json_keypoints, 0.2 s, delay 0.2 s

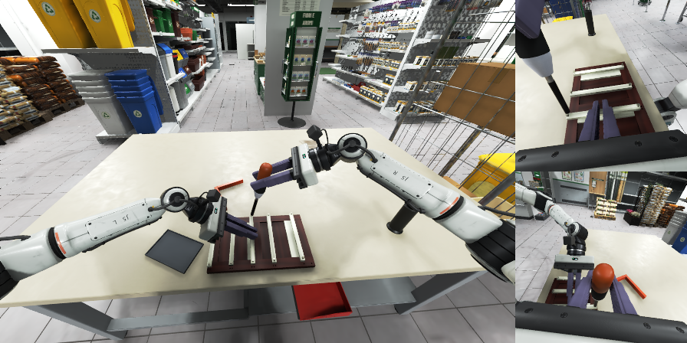R 540 -29 200, 15 87 -47, 99 -17 1, 36. L 470 -11 38, 0 -75 -66, -100 0 0, 8. Base. Head -4 38. Camera 156 -6 532, 79 -5 -61, -7 -100 0
{"right": {"points": [521.6, -133.5, 256.2, 512.8, -24.4, 199.8, 567.5, -33.9, 200.2]}, "left": {"points": [470.2, 79.4, 116.7, 455.8, -11.0, 37.8, 484.0, -11.1, 37.9]}, "base": [0.0, 0.0, 0.000], "head": [-0.068, 0.662]}

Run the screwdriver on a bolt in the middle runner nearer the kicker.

{"right": {"points": [523.2, -134.1, 250.7, 531.8, -27.9, 194.5, 551.8, -31.4, 194.6]}, "left": {"points": [469.3, 80.1, 111.2, 453.9, -9.3, 31.2, 483.0, -9.4, 31.1]}, "base": [0.0, -0.1, 0.000]}
